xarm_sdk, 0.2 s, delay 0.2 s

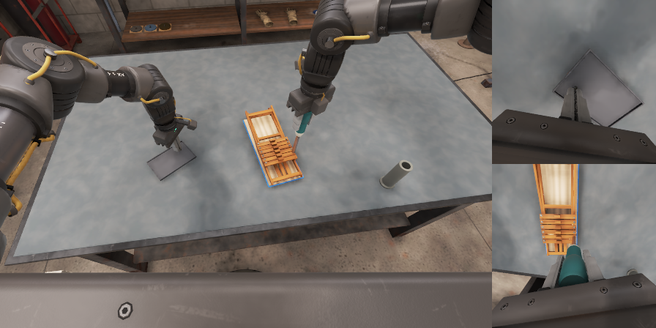R 569 -163 191, 1 1 -100, 50 -86 0, 34. L 612 249 15, 0 0 -100, -94 35 0, 2. Base. Head 0 58. Camera 119 0 689, 53 0 -85, 0 -100 0
right.set_servo_cartesian([569.0, -163.4, 191.4, 180.0, -0.9, 30.2])
right.set_gripper_position(266)
left.set_servo_cartesian([612.0, 249.0, 15.1, 180.0, 0.0, -110.6])
left.set_gripper_position(18)
base.move(0.0, 0.0, 0.0)
head.move(-0.1, 58.0)

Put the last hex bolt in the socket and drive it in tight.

right.set_servo_cartesian([569.2, -163.3, 185.2, 180.0, -0.9, 30.2])
right.set_gripper_position(0)
left.set_servo_cartesian([612.3, 248.8, 14.5, 179.9, -0.1, -110.6])
left.set_gripper_position(0)
base.move(0.0, 0.1, 0.0)
